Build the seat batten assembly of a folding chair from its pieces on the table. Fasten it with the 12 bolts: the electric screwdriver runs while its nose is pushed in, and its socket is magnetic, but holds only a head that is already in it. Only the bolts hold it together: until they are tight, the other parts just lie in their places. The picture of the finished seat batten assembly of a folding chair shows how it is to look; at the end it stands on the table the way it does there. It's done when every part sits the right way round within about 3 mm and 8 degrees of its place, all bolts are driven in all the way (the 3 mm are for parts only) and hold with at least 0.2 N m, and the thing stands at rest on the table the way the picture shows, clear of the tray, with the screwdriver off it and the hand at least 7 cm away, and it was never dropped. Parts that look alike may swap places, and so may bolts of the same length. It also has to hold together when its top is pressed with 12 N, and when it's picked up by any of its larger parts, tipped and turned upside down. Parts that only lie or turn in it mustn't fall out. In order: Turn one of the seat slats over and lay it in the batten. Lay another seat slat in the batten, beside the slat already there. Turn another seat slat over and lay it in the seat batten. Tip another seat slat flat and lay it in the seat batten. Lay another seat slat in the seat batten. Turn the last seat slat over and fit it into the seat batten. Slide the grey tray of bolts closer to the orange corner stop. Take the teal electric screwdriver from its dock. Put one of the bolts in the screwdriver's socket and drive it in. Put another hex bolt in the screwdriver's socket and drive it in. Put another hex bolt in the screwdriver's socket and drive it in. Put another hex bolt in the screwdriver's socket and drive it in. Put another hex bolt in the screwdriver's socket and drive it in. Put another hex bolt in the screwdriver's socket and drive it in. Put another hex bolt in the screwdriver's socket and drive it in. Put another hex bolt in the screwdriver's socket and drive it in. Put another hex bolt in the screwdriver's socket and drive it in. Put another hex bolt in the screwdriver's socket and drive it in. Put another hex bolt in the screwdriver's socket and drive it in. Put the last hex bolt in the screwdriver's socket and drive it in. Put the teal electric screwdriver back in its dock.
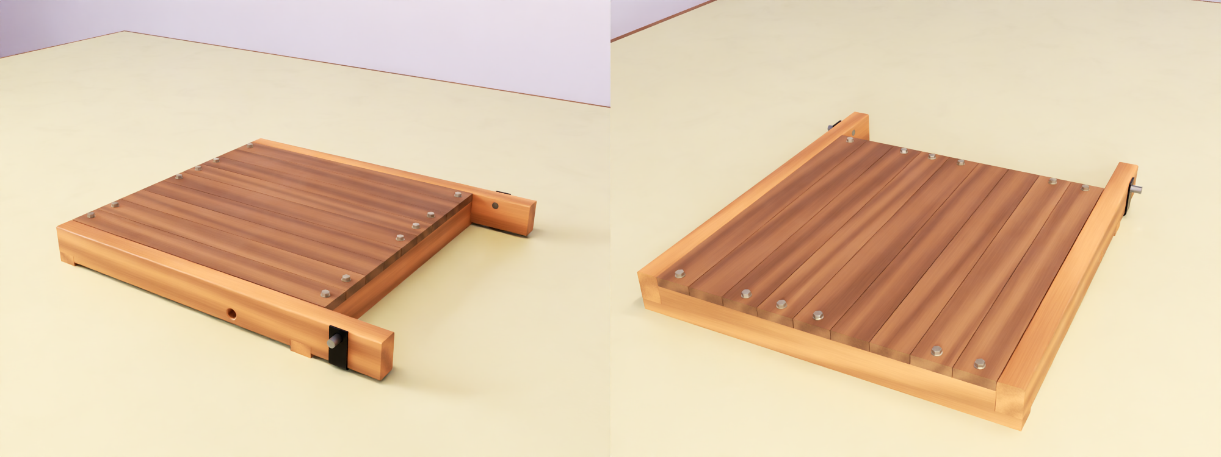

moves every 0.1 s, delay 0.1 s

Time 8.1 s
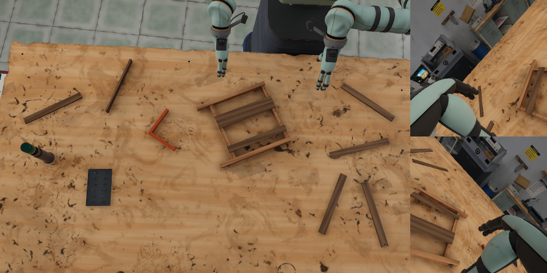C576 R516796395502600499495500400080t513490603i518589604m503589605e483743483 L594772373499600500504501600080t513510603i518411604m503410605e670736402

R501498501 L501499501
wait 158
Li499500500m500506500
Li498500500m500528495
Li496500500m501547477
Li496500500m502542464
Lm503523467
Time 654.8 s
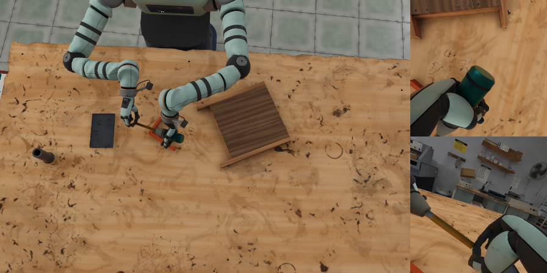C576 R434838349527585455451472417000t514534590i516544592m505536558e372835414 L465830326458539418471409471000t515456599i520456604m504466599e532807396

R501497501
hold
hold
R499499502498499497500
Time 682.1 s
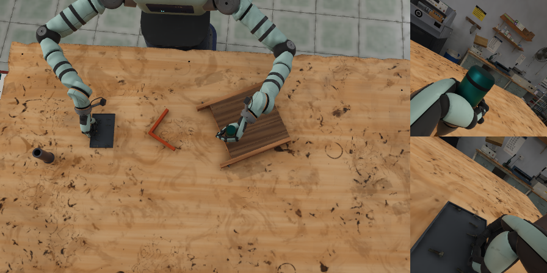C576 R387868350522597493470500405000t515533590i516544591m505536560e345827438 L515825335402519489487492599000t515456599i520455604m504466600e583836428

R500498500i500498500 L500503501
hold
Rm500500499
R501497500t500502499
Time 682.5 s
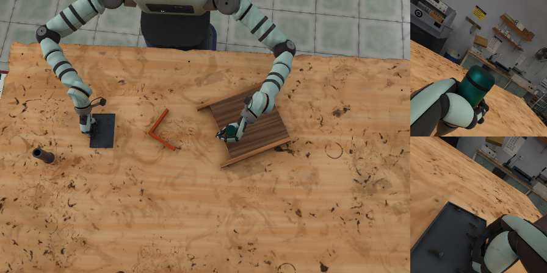C576 R387868350522597493470500405000t515533590i516544592m505536559e345827438 L515825335402519489487492599000t515456599i520455604m504466600e583836428

R501496500 L500503500
R500495501 L500503501
R500495501
Ri500498499 L501503501
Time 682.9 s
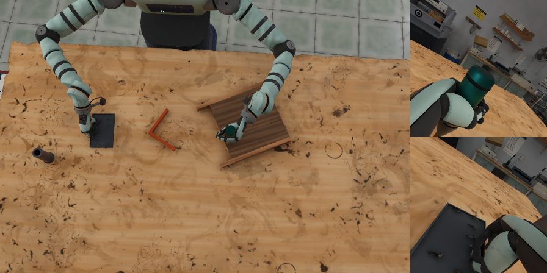C576 R387867350522597493470500405000t515533590i516544592m506536558e345827438 L515826335402519489487492599000t515456599i520455604m504466600e583836428

hold
L500503501
R500498501
hold
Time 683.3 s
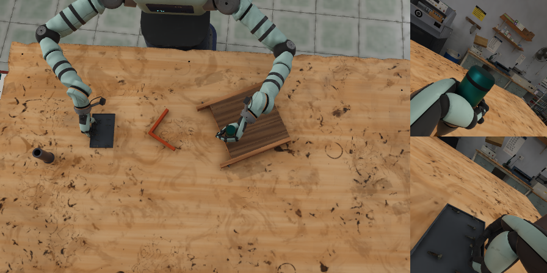C576 R387866350522597493470500405000t515533590i516544592m506536558e345827438 L515826335402519489487492599000t515456599i520455604m504466600e583836428

L501503500
hold
L500503500
hold
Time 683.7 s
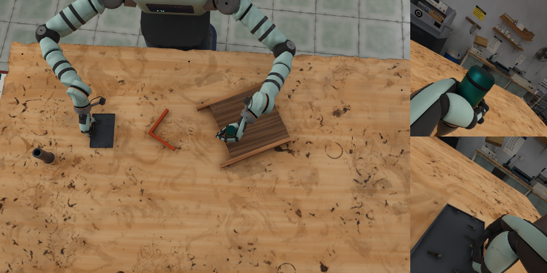C576 R387866350522597493470500405000t515533590i516544592m506536558e345827438 L515826335402519489487492599000t515456599i520455604m504466600e583837428

L500504501
hold
hold
hold
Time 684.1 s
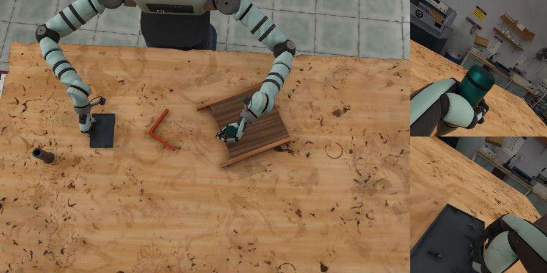C576 R387866350522597493470500405000t515533590i516544592m506536558e345827438 L515826335402519489487492599000t515457599i520455605m504466600e583836428

hold
hold
L501504500
hold
hold
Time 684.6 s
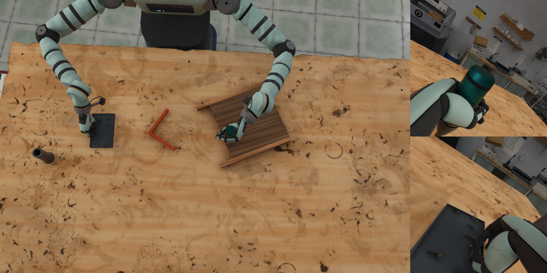C576 R387866350522597493470500405000t515533590i516544592m506536558e345827438 L515826335402519489487492599000t515457599i520455605m504466600e583837428

hold
L500504501
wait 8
Rt501501500
R501499500
hold
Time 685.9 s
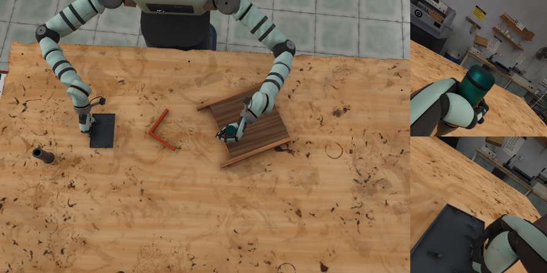C576 R387867350522597493470500405000t515533590i516543592m506536558e345827438 L515826335402519489487492599000t515457599i520455605m504466600e583837428

Rt500502499
hold
hold
hold
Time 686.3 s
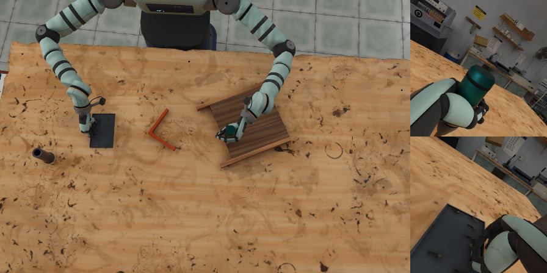C576 R387867350522597493470500405000t515533590i516543592m506536558e345827437 L515826335402519489487492599000t515457599i520455605m504466600e583837428

hold
Ri500498498
hold
hold
hold
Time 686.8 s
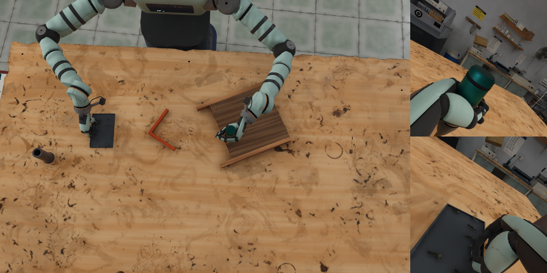C576 R387867350522597493470500405000t515533590i516544592m506536558e345827437 L515826335402519489487492599000t515457599i520455605m504466600e583837428

hold
hold
hold
hold
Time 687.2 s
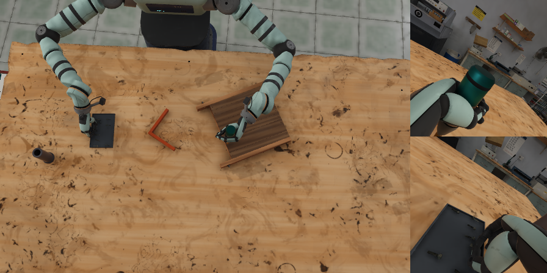C576 R387867350522597493470500405000t515533590i516544592m506536558e345827437 L515826335402519489487492599000t515457599i520455605m504466600e583837428

hold
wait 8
R500497500 L500501500
R500495500 L500499498502500501500t509483489
R501490500 L497498493507500498500
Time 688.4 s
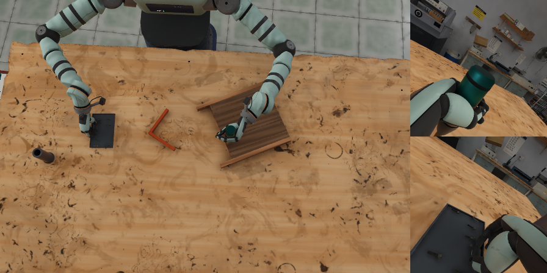C576 R387866350522597493470500405000t515533590i516544592m506536558e345826437 L515826335402519489487491599000t515457599i520455605m504466600e583836428

R501484501 L493499489512500495500
R504479502500501497500 L491502485514500494500t509483490
R509477503499501495500 L490505483516500492500
R515479505499502492500 L490507482517499491500
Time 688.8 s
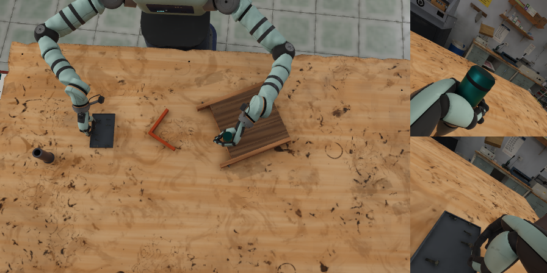C576 R388859350524597492469500405000t515533590i516544591m506536558e344823437 L512827329404528494487475596000t515457599i520455604m504466600e577827419

R521480507499503488500 L490508482517499491500
R526482509498504485500 L490509484517500491500
R530485510498505483500 L491509485516499490500
R532487511498505483500 L494507488513499492500
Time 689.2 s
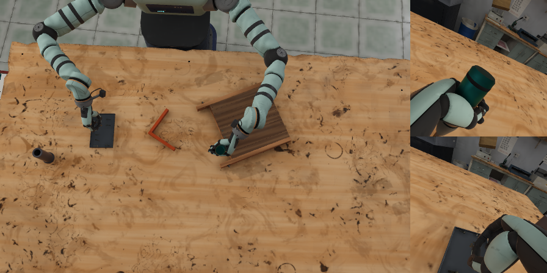C576 R401850353545589487463505407000t515533590i516544591m506536558e344822438 L507832320410543504481451585000t515457599i520455604m504466600e565818408

R531487511498504483500e502504499 L495502493509499495500
R527488510498503485500 L496494497504499497500
R522490509498503488500 L497488500501498499500
R515493506499502491500 L495487503503494501500
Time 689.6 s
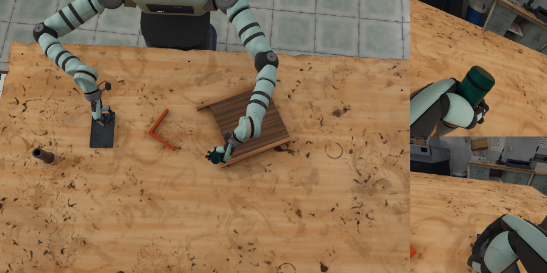C576 R413846356561578482460510409000t515533590i516544591m506536558e344823438 L505831318412546507478445581000t515457599i520455604m504466600e559813404

R509495503499501494500 L492485504505489502500
R505497502 L488484505506485504500
L486484506506484505500
L486484507507484505500
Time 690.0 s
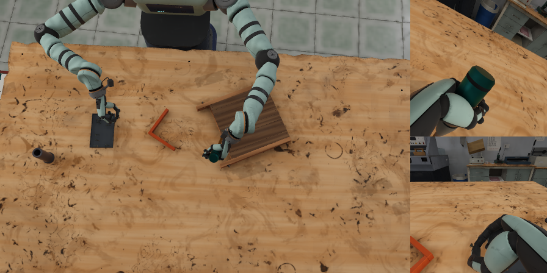C576 R416844357566573480459512409000t515533590i516544591m506536558e345824437 L501825319409542494467438571000t515457599i520455604m504466600e561811405

L486485507508484505500
L485486507508484505500
L484486507507484504500
L482490507507484504500
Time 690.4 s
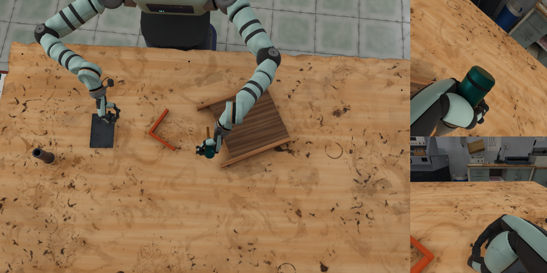C576 R416844357566573480459512409000t515533590i516544591m506536558e345824437 L494819320410536476457427554000t515457599i520455604m504466600e560807405

Ri500498499 L480494507508484505500
L480497507508484505500
L480498507507483505500
L479498508507483505500
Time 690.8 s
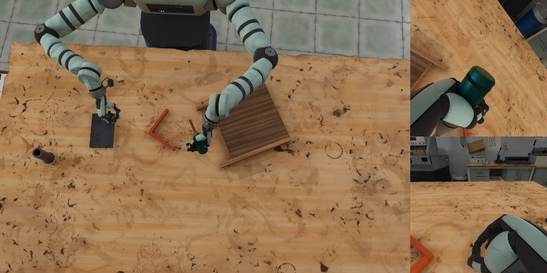C576 R416844357566573480459512409000t515533590i516543591m506536558e345824437 L486818322416533458452419533000t515457599i520455604m504466600e556805403

L480498508508484505500
L481500507508484505500
L482503506508484505500
L483507506507484505500
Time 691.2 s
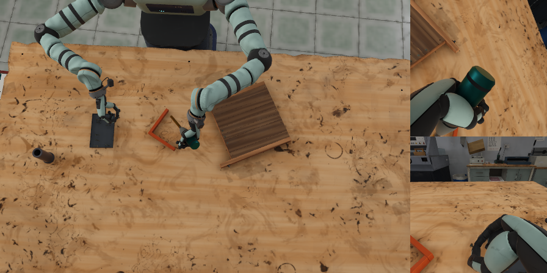C576 R416844357566573480459512409000t515533590i516543591m506536558e345824437 L477818324426532441453412511000t515457599i520455604m504466600e549804400

L484511506507484504500
L485512506508484504500
L485512506508483505500e478509493
L485512506508483505500
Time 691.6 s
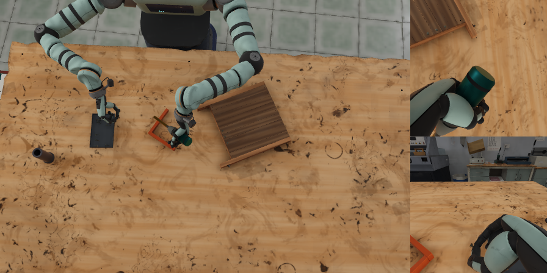C576 R416844357566573480459512409000t515533590i516543591m506536558e345825437 L470824326440534428460409490000t515456599i520455604m504466600e541806398

L486512506508484505500
L488508506506487504500
L492506504504491503500
L497502503503495502500
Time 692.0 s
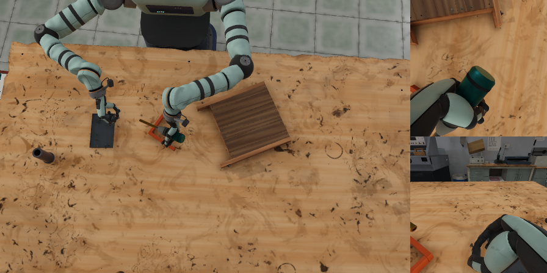C576 R416844357566573480459512409000t515533590i516543591m506536558e344825437 L464829327454538420470408473000t515456599i520455604m504466600e533807396

L500500502
hold
hold
hold
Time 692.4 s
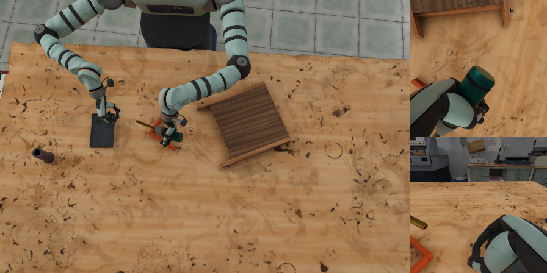C576 R416844357566573480459512409000t515533590i516543591m506536558e344825437 L464830328456539419472408471000t515456599i520455604m504466600e533808396

hold
hold
hold
hold
hold
hold
hold
hold
hold
hold
Lt510483489
hold
hold
hold
hold
hold
hold
Rt500502499
hold
hold
hold
hold
hold
hold
hold
Lm500502499
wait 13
R502498501501500499500
R505497500504499499500
R509495498508498497500
R514494497512498496500
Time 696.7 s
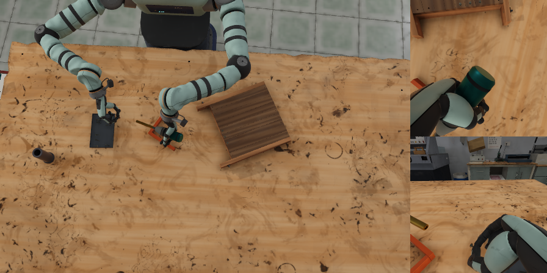C576 R418844357567572484461517410000t515533590i516543591m506536558e346824435 L464830328456539419472408471000t515456599i520455604m504466600e533807396

R517493496514497495500
R518493496515497494500
R517493496515497494500
R516493497515497495500
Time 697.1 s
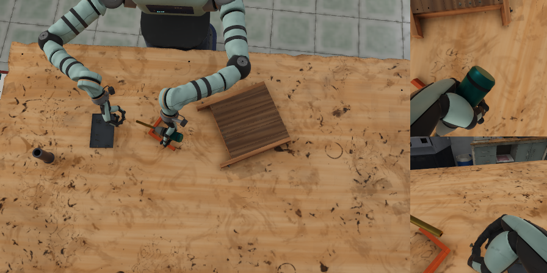C576 R425842355574568503467540414000t515533590i516543591m506536558e353822426 L464830328456539419472408471000t515456599i520455604m504466600e533807396

R513493498512497496500
R510495499508498497500
R506496500504499498500
Lt509484490
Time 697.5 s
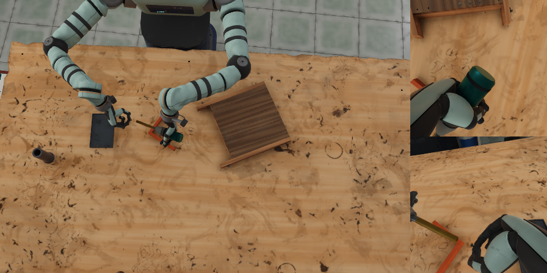C576 R430839354577561516473555421000t515533590i516543591m506536558e358820421 L464830328456539419472408471000t515456599i520455604m504466600e533807396

R501498501
R501498501500500500500
hold
hold
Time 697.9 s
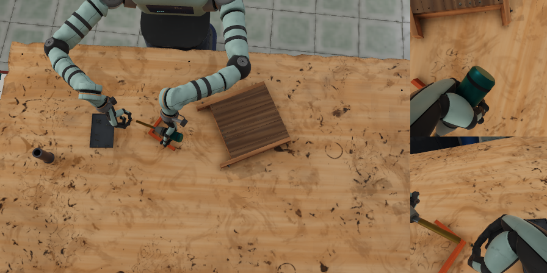C576 R430839354577561517474555421000t515533590i516543591m506536558e358820421 L464830328456539419472408471000t515456599i520455604m504466600e533807396

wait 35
R501498501
R504497500
R508495498500499501500
R509495498501499502500
R508496499
